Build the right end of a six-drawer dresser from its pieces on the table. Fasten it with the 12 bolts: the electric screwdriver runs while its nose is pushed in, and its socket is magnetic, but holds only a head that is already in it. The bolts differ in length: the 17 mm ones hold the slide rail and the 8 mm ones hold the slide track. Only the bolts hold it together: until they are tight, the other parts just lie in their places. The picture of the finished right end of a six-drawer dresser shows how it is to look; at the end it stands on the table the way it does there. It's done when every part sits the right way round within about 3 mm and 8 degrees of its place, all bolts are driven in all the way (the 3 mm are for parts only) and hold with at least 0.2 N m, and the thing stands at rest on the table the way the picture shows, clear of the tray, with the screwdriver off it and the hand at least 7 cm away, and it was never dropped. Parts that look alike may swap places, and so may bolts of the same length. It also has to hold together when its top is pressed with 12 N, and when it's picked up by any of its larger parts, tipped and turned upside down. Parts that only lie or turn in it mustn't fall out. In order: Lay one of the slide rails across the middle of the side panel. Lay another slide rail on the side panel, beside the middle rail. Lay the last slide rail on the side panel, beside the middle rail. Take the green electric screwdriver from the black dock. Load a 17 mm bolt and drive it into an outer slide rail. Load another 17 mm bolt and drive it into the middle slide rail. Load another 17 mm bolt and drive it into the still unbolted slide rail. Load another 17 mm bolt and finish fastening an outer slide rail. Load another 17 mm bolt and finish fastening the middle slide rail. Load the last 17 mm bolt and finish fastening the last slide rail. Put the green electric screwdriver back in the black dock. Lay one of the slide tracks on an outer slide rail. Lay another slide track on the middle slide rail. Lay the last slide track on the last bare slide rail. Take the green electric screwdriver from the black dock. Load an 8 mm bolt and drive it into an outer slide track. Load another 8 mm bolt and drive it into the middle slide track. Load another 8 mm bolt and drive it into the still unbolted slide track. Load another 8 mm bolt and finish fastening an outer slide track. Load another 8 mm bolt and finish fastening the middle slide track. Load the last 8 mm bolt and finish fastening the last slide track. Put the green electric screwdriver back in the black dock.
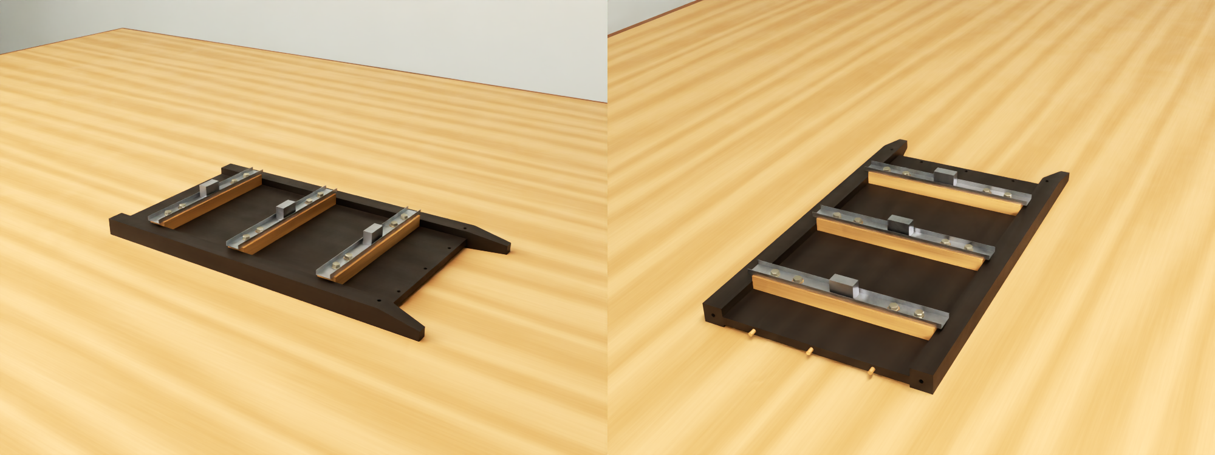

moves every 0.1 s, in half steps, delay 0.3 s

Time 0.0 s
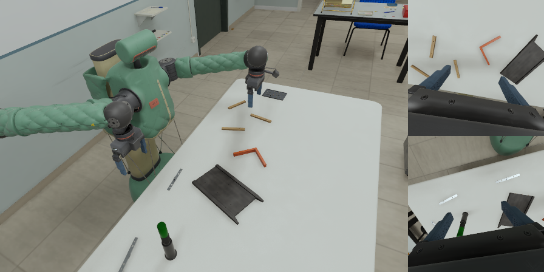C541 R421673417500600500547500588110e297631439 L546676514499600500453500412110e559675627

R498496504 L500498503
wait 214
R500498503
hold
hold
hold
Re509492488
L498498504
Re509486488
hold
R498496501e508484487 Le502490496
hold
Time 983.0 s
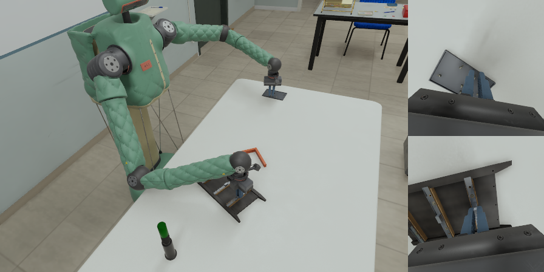C541 R520747429499600501563501423007e403733452 L595747634500600500401500514011e520671733

L497496500
hold
hold
hold
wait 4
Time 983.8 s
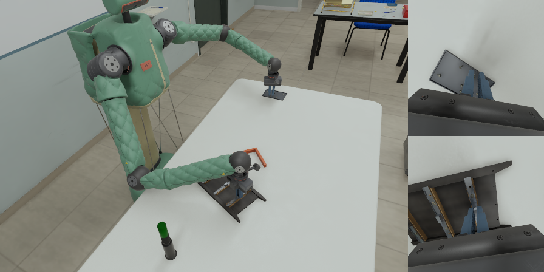C541 R520747429500600501563501423007e403733452 L595747634500600500401500514011e520671734

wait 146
R498492497498502501500
R497488492498504501500
R497490492498504501500
R498498497
R497504500
R497508500
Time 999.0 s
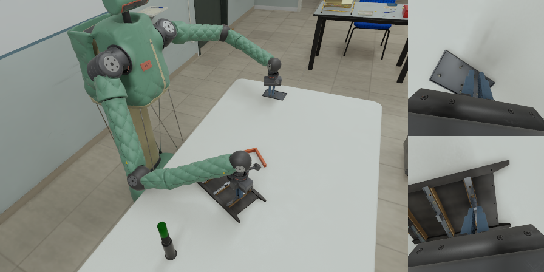C541 R520745428499600500562500422007e404733452 L595747634500600500401500514011e520671734

R496506498
R496504498
R500504500
R504504502
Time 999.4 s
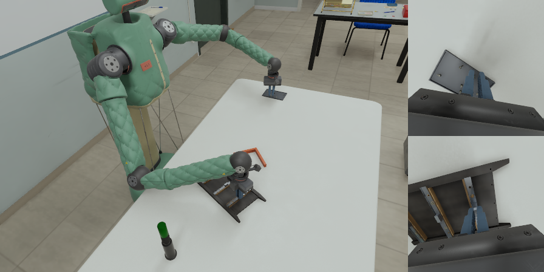C541 R520746427499600499562500421007e404733452 L595747634500600500401500514011e520671734

R500502500
R492502496
R493502500
R499502506
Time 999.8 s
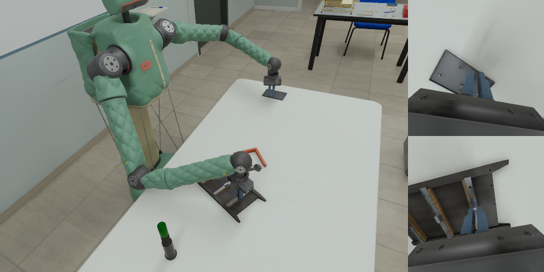C541 R520746428499600499562500421007e404733452 L595747634500600500401500514011e520671734

R498502504
R493500498
R494500499
R501502504
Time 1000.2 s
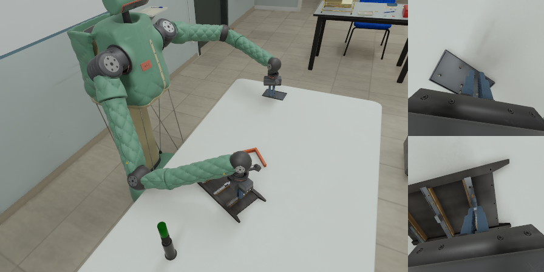C541 R520746428499600499562500421007e404733452 L595747634500600500401500514011e520671734

R500502503
R493502498
R495500496
R502500499
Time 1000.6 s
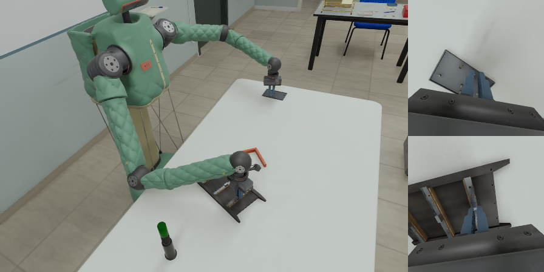C541 R520746428499600499562500421007e404733452 L595747634500600500401500514011e520671734

R503502500
R498502501
hold
hold
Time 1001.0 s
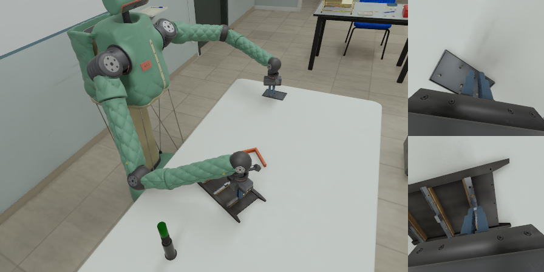C541 R520746428499600499562500421007e404733452 L595747634500600500401500514011e520671734

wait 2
Re531528552
hold
R499502498498500501500
hold
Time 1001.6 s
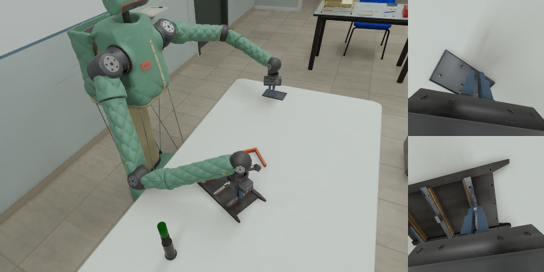C541 R520746428499600499562500421007e404733452 L595747634500600500401500514011e520671734

R498496497
hold
hold
hold
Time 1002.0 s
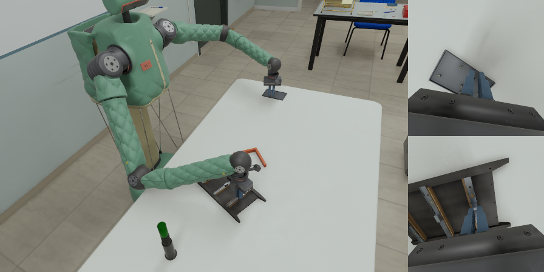C541 R520746427498600499562500421007e404733453 L595747634500600500401500514011e520671734

hold
hold
hold
hold
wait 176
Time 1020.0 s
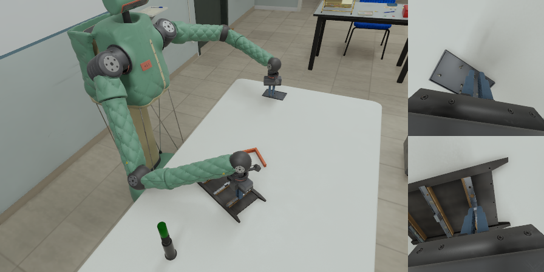C541 R520746427498600498561500421007e404733452 L595747634500600500401500514011e520671734

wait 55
R497496500
R497490500 L497498500
R499482498e510480500 Le506498488
R499474498e508470501
R497466500e510462503 Le505486484
R496464501e510462503 Le505488484
R498458501e510458503 Le506486481
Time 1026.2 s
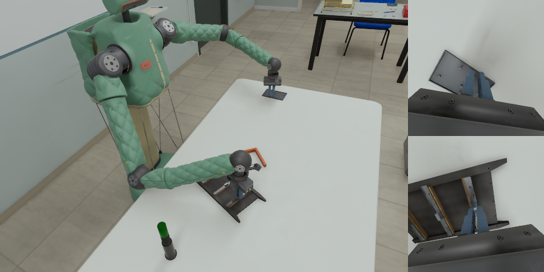C541 R520744427498600498561500421007e404732452 L595747634500600500401500514011e520670733

R497458500e511456502 Le506484481
R497458500e511456502 Le506484481
R497458500e510458500 Le504486482
R497464500e510462500 Le504488482
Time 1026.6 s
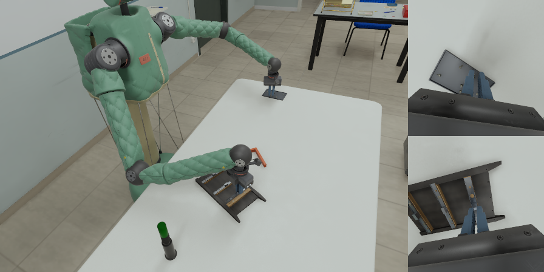C541 R520736427498600498562500421007e404724452 L595747634500600500401500514011e520665732

R497470500
R497476500e511476502 L499494498e505496484
R497484500
R499488498
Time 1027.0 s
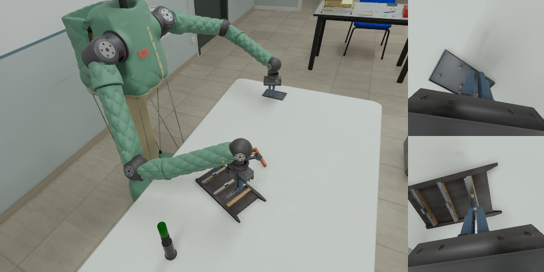C541 R520729427498600498561500421007e404716452 L595747634500600500401500514011e519660731

hold
hold
hold
hold
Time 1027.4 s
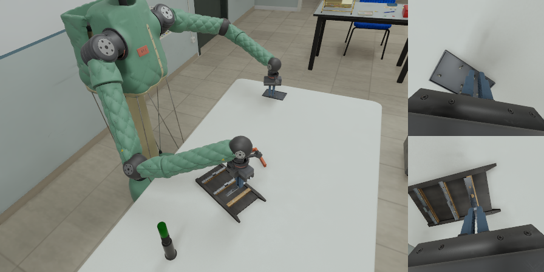C541 R520726427498600498561500421007e404714452 L595747634500600500401500514011e519659730

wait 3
Re503484488
Re493468463
Re486454448
Re486450441
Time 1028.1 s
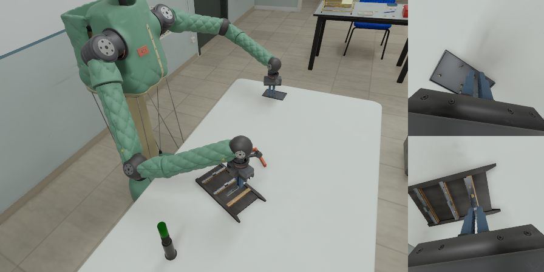C541 R520726427498600498562500421007e404714452 L595747634500600500401500514011e519659730

Re488446444
Re490444446
Re494440448
Re496442451
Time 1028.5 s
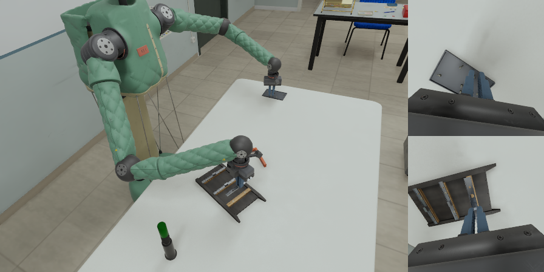C541 R520726427498600498562500421007e400706443 L595747634500600500401500514011e519658730

Re498440454
Re500438456
Re503438460
Re507440462
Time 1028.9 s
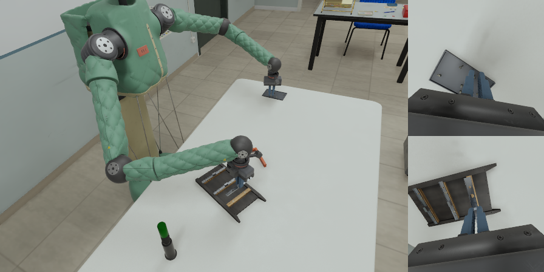C541 R520726427498600498561500421007e396694431 L595747634500600500401500514011e519658730

Re509440466
Re510442470
Re511440472
Re514440475
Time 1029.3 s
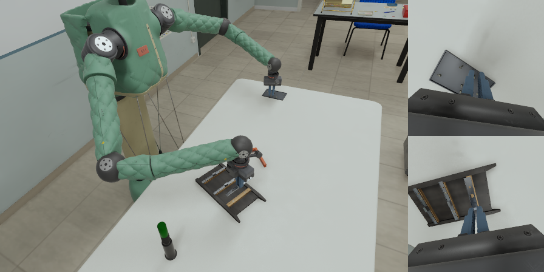C541 R520726427498600498562500421007e394681422 L595747634500600500401500514011e519658730

Re516442478
Re517444480
Re519444481
Re521444485 L497496500
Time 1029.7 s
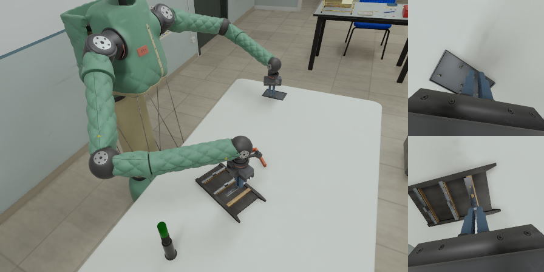C541 R520726427498600498561500421007e394667415 L595747634500600500401500514011e519658730

Re523444488
Re523444488
Re524446489
Re527446493
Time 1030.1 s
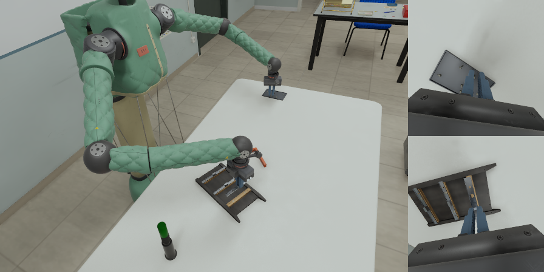C541 R520726427498600498561500421007e395655410 L595746634500600500401500514011e519658730

Re528446494
Re530446497
Re532446499
Re534444499
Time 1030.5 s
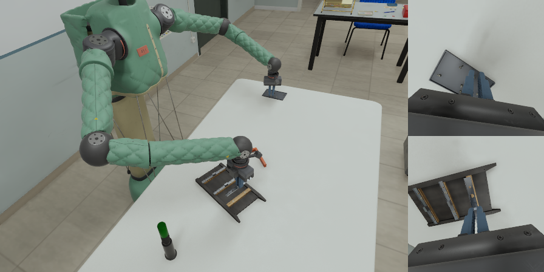C541 R520726427498600498561500421007e398642407 L595746634500600500401500514011e519658730

Re536448501
Re532458503
hold
hold
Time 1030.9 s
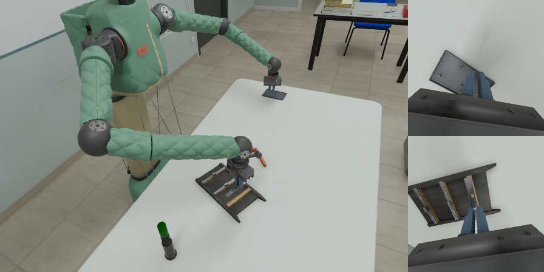C541 R520727427498600498561500421007e402630406 L595747634500600500401500514011e519658730

hold
hold
hold
hold
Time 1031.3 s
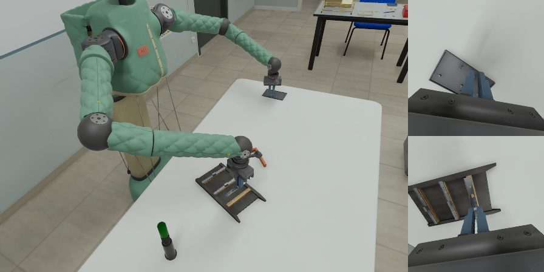C541 R520726427498600498561500421007e404623406 L595747634500600500401500514011e519658730

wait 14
R497500500
R496510501
R495522504
R496536505502500499500
R499546506e528526511
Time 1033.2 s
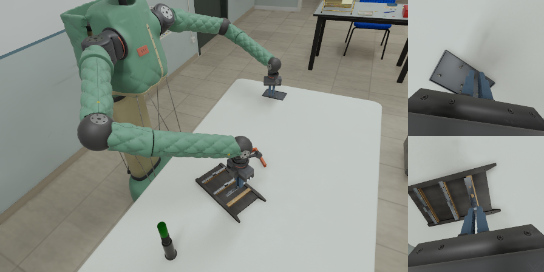C541 R520727427498600498561500421007e404624406 L595747634500600500401500514011e519658730

R499554506
R499552506
R497544502
R497528502502500499500
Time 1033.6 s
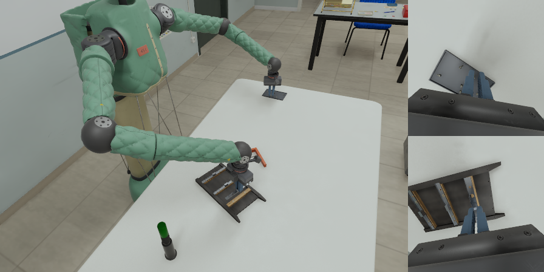C541 R519735428498600499561501421007e405627407 L595746634500600500401500514011e519658730

R497512502
R497502500
hold
hold
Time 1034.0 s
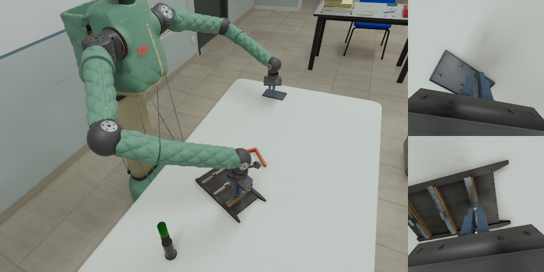C541 R519744429499600500561501421007e407632408 L595747634500600500401500514011e519658730

hold
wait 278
R500504500498498501500
R502508499
R500512500
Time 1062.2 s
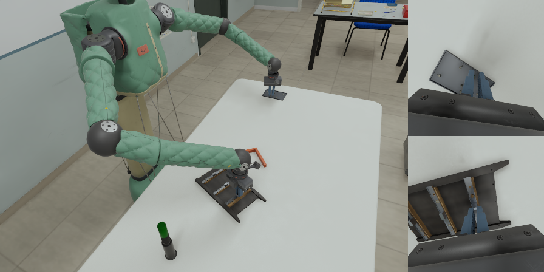C541 R519744429499600500561501421007e407632408 L595747634500600500401500514011e519658730

R499510498
R497508500
R496506498
R495504496
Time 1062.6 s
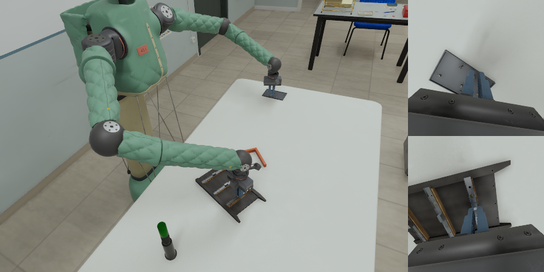C541 R520746429498600499562501422007e409633409 L595747634500600500401500514011e519658730

R498504497498500501500
R501502502
hold
R496500498
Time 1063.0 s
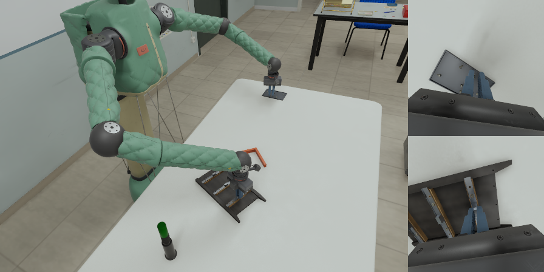C541 R520747428498600499562500422007e409634409 L595746634500600500401500514011e519658730

R495502496
R497500500
R500500503
R496500501
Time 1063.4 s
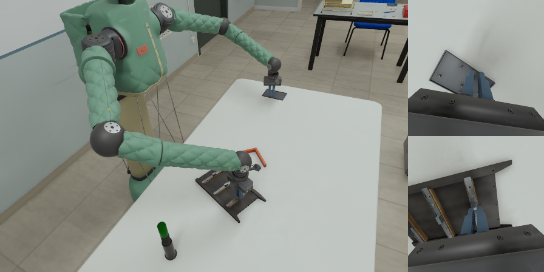C541 R520747428498600499562500422007e409634409 L595747634500600500401500514011e519658730

R493500498
R497500502
hold
R496500501
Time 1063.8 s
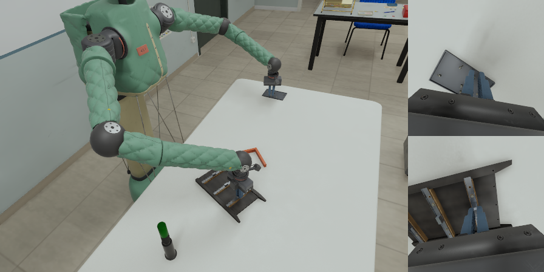C541 R520747429498600499562500422007e409634409 L595747634500600500401500514011e519658730

R493502498
R496502498
R500500500
hold
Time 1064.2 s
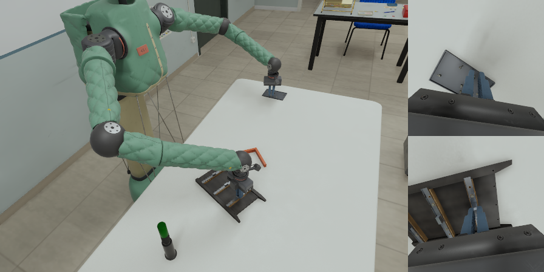C541 R520747429498600499562500422007e409634409 L595747634500600500401500514011e519658730

R497502500
hold
hold
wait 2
Re433706537
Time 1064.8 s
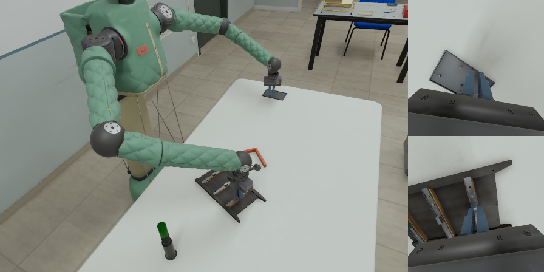C541 R520747429498600499562500422007e409634409 L595747634500600500401500514011e519658730

hold
hold
hold
hold
hold
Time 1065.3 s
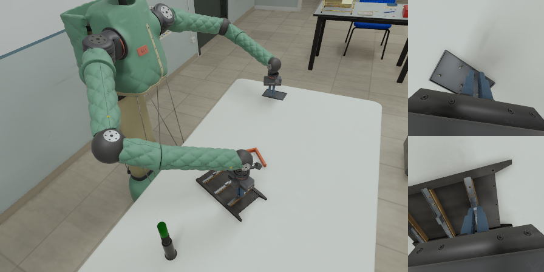C541 R521747431498600498563500423007e405647410 L595747634500600500401500514011e519658730

hold
hold
hold
hold
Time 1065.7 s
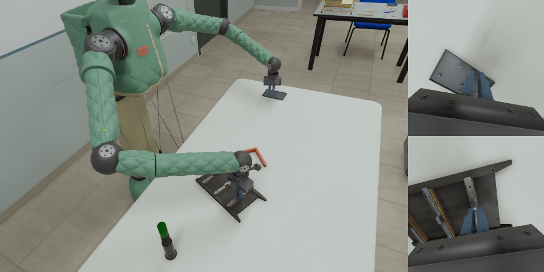C541 R520747429498600499562500422007e399659413 L595746634500600500401500514011e519658730

hold
hold
hold
hold
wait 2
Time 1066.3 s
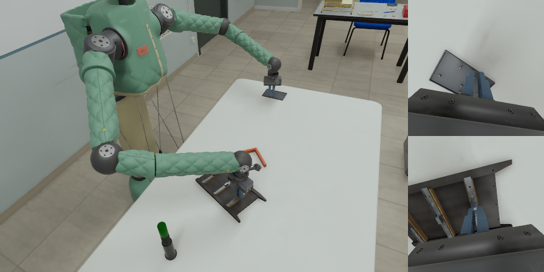C541 R520747429498600499562500422007e399659413 L595747634500600500401500514011e519658730

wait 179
R497502500500500500515
R497502500500500500513
hold
hold
hold
R496488501
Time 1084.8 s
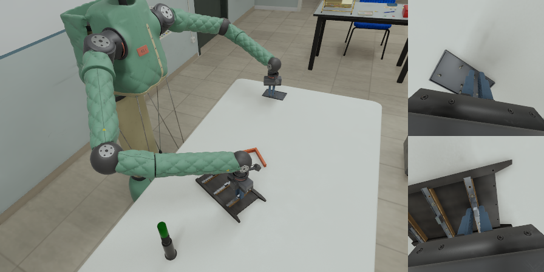C541 R520747429498600499562500422020e399659413 L595747634500600500401500514011e519658730

R496474501
R494458499500498500500
R493444498500496500540
R491438492500486500500
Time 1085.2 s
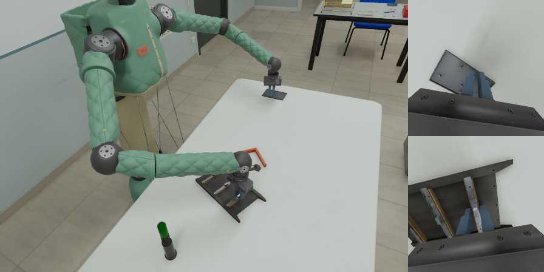C541 R520747429498600499562500422020e399659413 L595747634500600500401500514011e519658730

R487442485500468500500
R477454479501450502500e492472489
R468460474503434500500
R466464471503426500500
